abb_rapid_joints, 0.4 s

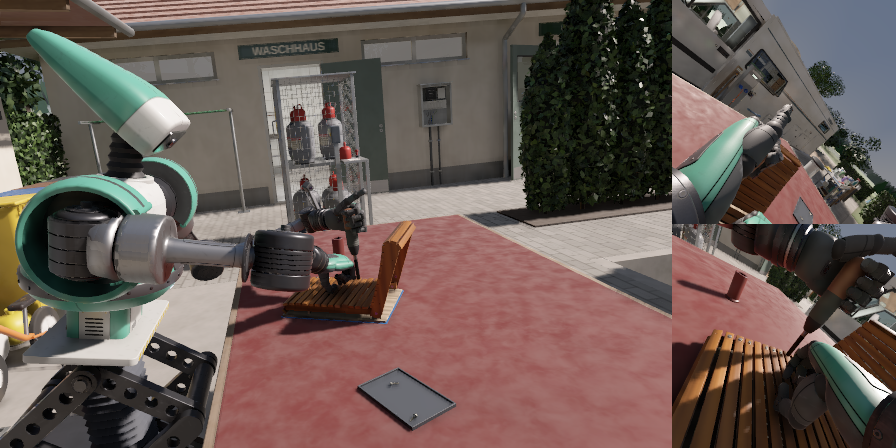R joints 90 7 -103 94 24 -45 79, 489 215 38, 18 27 -95, 73 61 31, 0, tips 17 36 105, 18 58 108, 6 44 74, -10 40 66, -21 39 59. L joints 19 38 4 101 122 -51 11, 541 203 228, -2 -100 1, -99 2 -17, 0, tips 65 -95 79, 22 -33 67, 5 -38 74, -11 -35 73, -28 -42 74. Torso joints 182. Base. Camera 361 -936 481, 11 97 -22, 99 -14 -9
T_ROB_R: MoveAbsJ [90.3,7.4,-102.6,93.7,24.1,-45.4,78.8], vmax, fine, tool0;
T_ROB_R: g_MoveTo 0.0;
T_ROB_R: Set_thumb [17.4,36.3,105.4];
T_ROB_R: Set_index [18.2,58.5,107.9];
T_ROB_R: Set_middle [6.1,43.7,74.1];
T_ROB_R: Set_ring [-9.6,39.7,66.2];
T_ROB_R: Set_little [-20.8,39.4,59.2];
T_ROB_L: MoveAbsJ [19.0,37.9,4.2,101.3,122.1,-50.6,11.4], vmax, fine, tool0;
T_ROB_L: g_MoveTo 0.0;
T_ROB_L: Set_thumb [65.1,-95.3,79.5];
T_ROB_L: Set_index [22.2,-32.9,66.8];
T_ROB_L: Set_middle [4.8,-38.4,73.9];
T_ROB_L: Set_ring [-10.8,-34.9,72.9];
T_ROB_L: Set_little [-27.6,-42.2,74.2];
Set_torso [181.9];
Set_base [0.0,0.0,0.0];

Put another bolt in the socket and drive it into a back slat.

T_ROB_R: MoveAbsJ [89.6,7.5,-102.8,93.5,22.7,-45.1,79.3], vmax, fine, tool0;
T_ROB_R: g_MoveTo 3.3;
T_ROB_R: Set_thumb [17.4,32.3,108.4];
T_ROB_R: Set_index [18.0,58.6,107.9];
T_ROB_R: Set_middle [5.7,43.9,74.0];
T_ROB_R: Set_ring [-9.6,40.2,65.7];
T_ROB_R: Set_little [-20.6,39.5,59.3];
T_ROB_L: MoveAbsJ [19.3,37.9,4.0,101.2,122.0,-50.5,11.6], vmax, fine, tool0;
T_ROB_L: g_MoveTo 0.2;
T_ROB_L: Set_thumb [64.9,-95.8,79.3];
T_ROB_L: Set_index [21.4,-35.6,63.0];
T_ROB_L: Set_middle [4.8,-39.4,69.7];
T_ROB_L: Set_ring [-11.2,-36.1,68.8];
T_ROB_L: Set_little [-27.5,-41.8,72.4];
